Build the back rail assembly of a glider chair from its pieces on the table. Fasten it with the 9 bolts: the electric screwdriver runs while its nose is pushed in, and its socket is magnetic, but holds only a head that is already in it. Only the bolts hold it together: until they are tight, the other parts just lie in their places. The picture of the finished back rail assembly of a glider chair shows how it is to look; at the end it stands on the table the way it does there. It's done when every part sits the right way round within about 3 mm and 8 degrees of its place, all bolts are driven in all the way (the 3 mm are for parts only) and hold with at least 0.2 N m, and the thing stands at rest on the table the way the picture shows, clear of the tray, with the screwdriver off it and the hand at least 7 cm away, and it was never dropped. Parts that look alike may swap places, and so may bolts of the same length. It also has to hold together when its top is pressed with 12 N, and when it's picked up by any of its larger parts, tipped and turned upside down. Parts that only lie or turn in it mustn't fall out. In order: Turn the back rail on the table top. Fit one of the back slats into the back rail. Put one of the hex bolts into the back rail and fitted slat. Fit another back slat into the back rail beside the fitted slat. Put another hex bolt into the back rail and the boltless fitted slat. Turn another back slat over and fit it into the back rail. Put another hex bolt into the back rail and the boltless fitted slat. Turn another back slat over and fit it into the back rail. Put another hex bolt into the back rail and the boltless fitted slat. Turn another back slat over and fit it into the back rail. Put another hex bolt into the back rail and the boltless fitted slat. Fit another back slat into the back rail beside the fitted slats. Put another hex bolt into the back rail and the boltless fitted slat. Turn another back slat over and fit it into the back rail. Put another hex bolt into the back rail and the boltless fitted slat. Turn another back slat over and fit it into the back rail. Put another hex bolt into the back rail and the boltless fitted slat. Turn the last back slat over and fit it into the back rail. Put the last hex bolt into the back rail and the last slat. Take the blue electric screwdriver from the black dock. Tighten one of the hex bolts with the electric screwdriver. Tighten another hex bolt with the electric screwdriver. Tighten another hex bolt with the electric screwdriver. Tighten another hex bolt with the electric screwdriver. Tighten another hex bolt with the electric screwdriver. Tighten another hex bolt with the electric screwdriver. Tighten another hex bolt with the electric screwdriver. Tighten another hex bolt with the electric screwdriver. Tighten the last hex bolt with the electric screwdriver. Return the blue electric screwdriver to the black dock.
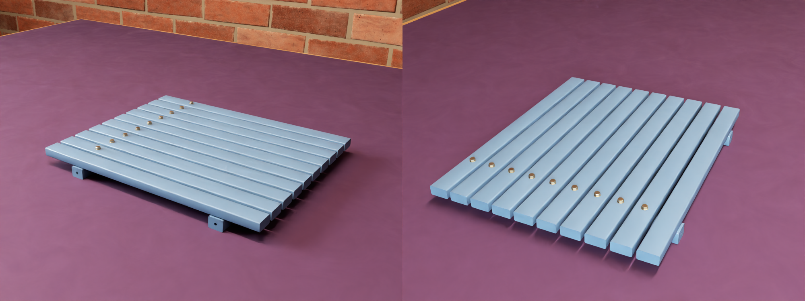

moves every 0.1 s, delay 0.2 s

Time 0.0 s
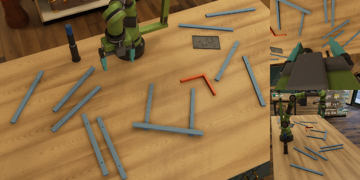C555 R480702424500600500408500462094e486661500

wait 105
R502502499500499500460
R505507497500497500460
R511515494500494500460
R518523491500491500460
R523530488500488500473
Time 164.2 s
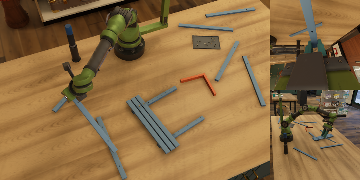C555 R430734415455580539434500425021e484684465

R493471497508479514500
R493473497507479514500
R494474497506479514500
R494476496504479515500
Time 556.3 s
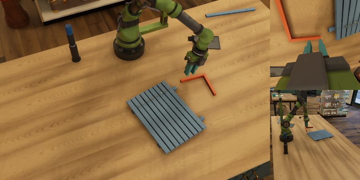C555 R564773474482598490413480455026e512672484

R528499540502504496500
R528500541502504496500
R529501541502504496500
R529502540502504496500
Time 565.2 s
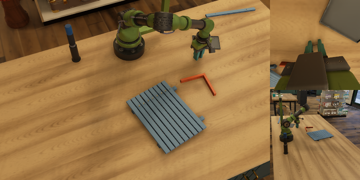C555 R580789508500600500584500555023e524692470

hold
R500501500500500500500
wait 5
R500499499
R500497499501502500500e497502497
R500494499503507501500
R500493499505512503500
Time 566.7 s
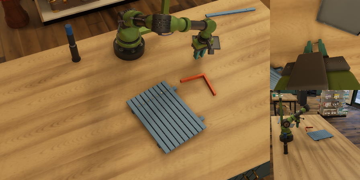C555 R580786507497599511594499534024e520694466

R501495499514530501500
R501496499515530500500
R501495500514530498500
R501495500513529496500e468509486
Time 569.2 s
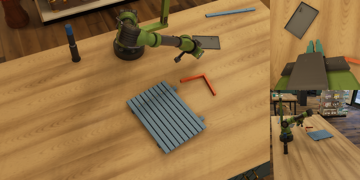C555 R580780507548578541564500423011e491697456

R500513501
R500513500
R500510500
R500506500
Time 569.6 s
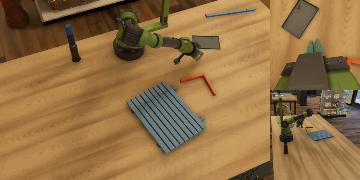C555 R580785507548578540564501423011e494697456

hold
R500502500500500500495
hold
hold
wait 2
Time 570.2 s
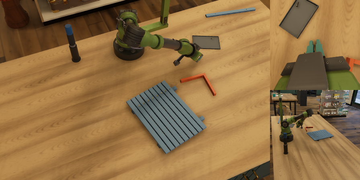C555 R580786507549578540564500423011e495697456

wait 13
R500501501
R500498501
R499494501
R499487499499500500500
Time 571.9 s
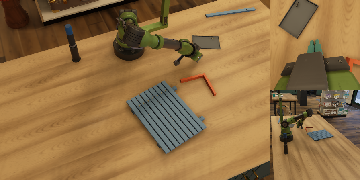C555 R580786507548578540564500423006e495697456

R498481496498501502500
R494479490496501506500
R489479481492501510500e487484510
R483484472488501515500
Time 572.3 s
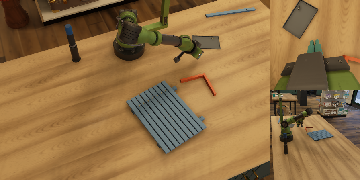C555 R579779504545581537563500422006e490693458

R479490465485501519500
R476493460483502522500
R475495457482502524500
R474499456481502525500
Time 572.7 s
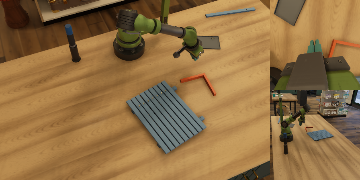C555 R570773490521596517561500421006e490681467

R474501457481502525500
R473501457481502524500
R472500457482502524500e529500509
R473502457482503525500
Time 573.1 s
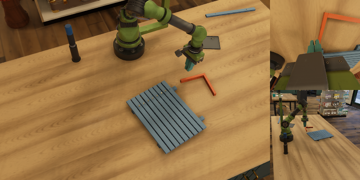C555 R558773471485598489558500419006e502674477

R475506458483502524500
R479508463485501521500
R484509471488501517500
R490508481492501511500
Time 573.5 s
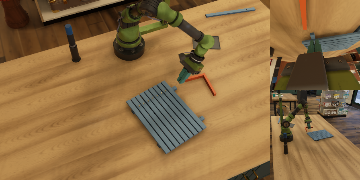C555 R547775453452582468556500417006e515679477

R495506490495500506500
R497504496
R499501499499500501500
hold
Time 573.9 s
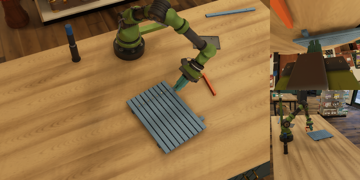C555 R544778448443573462555500417006e520683476

hold
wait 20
R498501502
R495501505501500500500
R492501508
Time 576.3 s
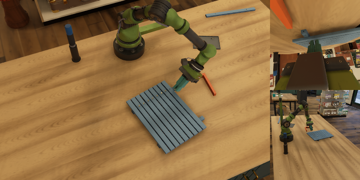C555 R544778448443573462555500416006e520683476

R490502510501500499500e492497498
R491503509
R493502507501500500500
R496501504
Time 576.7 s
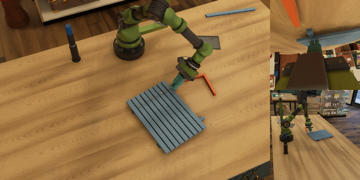C555 R540779452443574463555500416006e518681476

R498502501
hold
R500501500
R500501500
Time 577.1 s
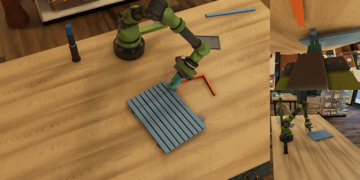C555 R539779453443574464555501416006e517681476

R500501500
R500502500
R500502500
R500502500
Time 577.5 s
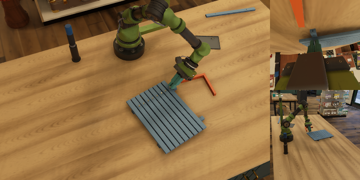C555 R539780453443574464555501416006e518681475

hold
R500501500
hold
hold
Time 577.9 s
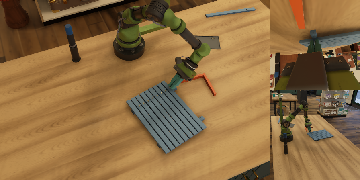C555 R539781453443574464555501416006e518682475

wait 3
R500501500
hold
hold
R501501501500500500506
hold
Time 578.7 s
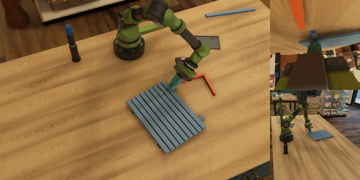C555 R539781453443574464555501416006e518682475

R500500500
hold
hold
hold
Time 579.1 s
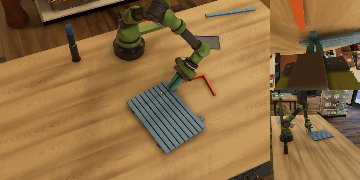C555 R539781453443574464555501416012e518682475

hold
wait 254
R500497500
R501493500500500500526
R502489505501500499500
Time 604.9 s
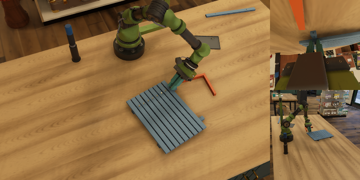C555 R539781453443574464555501416012e518682475

R504485512501501498500
R509485521501502497500
R514487529502502496500
R519490537503503496500
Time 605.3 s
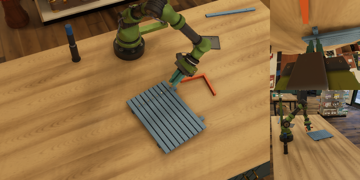C555 R541775459445576465554501416023e516678479

R522493543504504495500e506499506
R522495545504504494500
R521497546504504494500
R522499547504504493500
